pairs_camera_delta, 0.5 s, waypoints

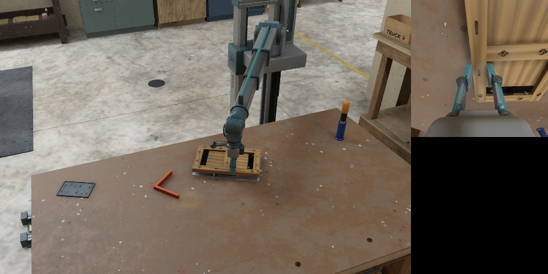R 127 143 1835, 1 82 57, 15 -56 81, 28. Base. Camera 1209, -2 -83 -56

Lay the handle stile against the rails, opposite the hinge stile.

position x=+0 y=+1 z=+2 rotation rx=+0.4 ry=+0.2 rz=-0.3 grip=+11 | base forward=+0 left=+0 turn_left=+0.0
